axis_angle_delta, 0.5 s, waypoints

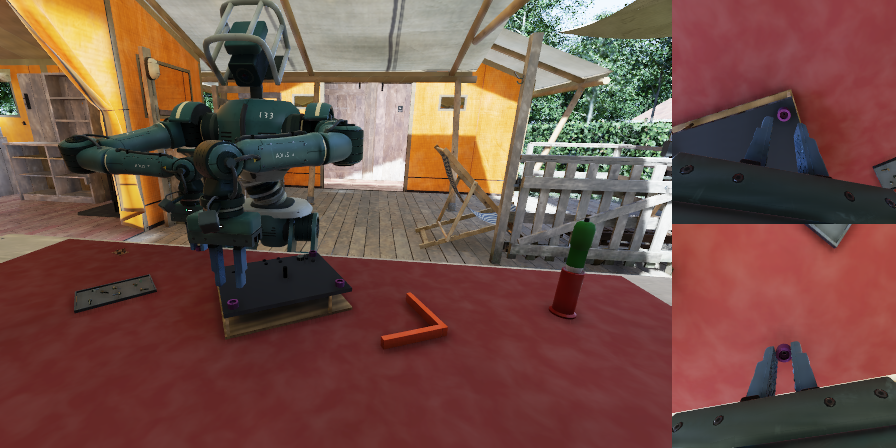R 319 -78 54, 0 0 -100, 0 -100 0, 18. L 591 146 109, 0 0 -100, 0 -100 0, 27. Base. Camera 1063 391 370, -95 -11 -30, -13 99 2

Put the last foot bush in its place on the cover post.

right position: 0.0 0.0 0.0; rotation: 0.73 -0.68 -0.04 0.1; gripper: 1.2
left position: 0.0 0.0 0.0; rotation: -0.71 0.20 -0.68 0.3
base: -0.2 1.1 0.0
